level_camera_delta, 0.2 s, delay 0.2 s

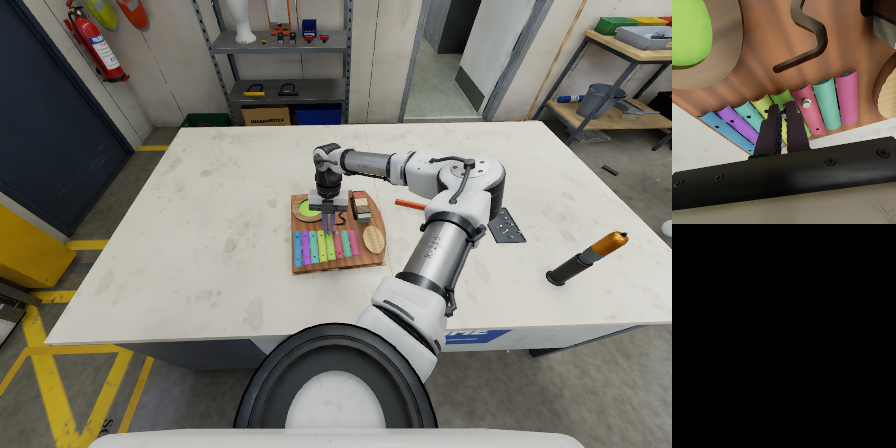R -23 615 466, -1 95 -31, 100 0 -6, 8. Base. Head 0 52. Camera 668, 0 79 62, 100 0 0

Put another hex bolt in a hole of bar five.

R500503501500500500499 B500500500 E500500
